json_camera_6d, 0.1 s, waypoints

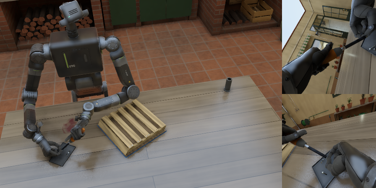R -470 339 1699, 83 31 47, 16 67 -73, 0, tips 18 41 106, 19 53 108, 7 45 63, -11 43 56, -22 42 51. L -344 281 1610, 26 94 -22, 63 1 78, 0, tips 66 -96 78, 22 -30 71, 6 -28 61, -11 -27 54, -28 -39 69. Base. Camera 1415, -4 -73 -68
{"right": {"position": [-0.470, 0.339, 1.699], "rotation": [0.533, -0.680, -0.504, 0.163, 0.667, -0.727], "gripper": 0.000, "thumb": [0.018, 0.041, 0.106], "index": [0.019, 0.053, 0.108], "middle": [0.007, 0.045, 0.063], "ring": [-0.011, 0.043, 0.056], "little": [-0.022, 0.042, 0.051]}, "left": {"position": [-0.344, 0.281, 1.610], "rotation": [-0.736, 0.339, 0.586, 0.625, 0.007, 0.780], "gripper": 0.000, "thumb": [0.066, -0.096, 0.078], "index": [0.022, -0.030, 0.071], "middle": [0.006, -0.028, 0.061], "ring": [-0.011, -0.027, 0.054], "little": [-0.028, -0.039, 0.069]}, "base": [0.000, 0.000, 0.000]}

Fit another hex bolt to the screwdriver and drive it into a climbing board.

{"right": {"position": [-0.470, 0.339, 1.699], "rotation": [0.540, -0.673, -0.506, 0.157, 0.671, -0.725], "gripper": 0.000, "thumb": [0.018, 0.047, 0.103], "index": [0.020, 0.049, 0.106], "middle": [0.007, 0.045, 0.063], "ring": [-0.011, 0.043, 0.056], "little": [-0.021, 0.042, 0.052]}, "left": {"position": [-0.342, 0.282, 1.611], "rotation": [-0.735, 0.339, 0.587, 0.625, 0.005, 0.780], "gripper": 0.000, "thumb": [0.064, -0.095, 0.080], "index": [0.022, -0.029, 0.067], "middle": [0.006, -0.031, 0.059], "ring": [-0.011, -0.028, 0.051], "little": [-0.028, -0.040, 0.068]}, "base": [0.000, 0.000, 0.000]}
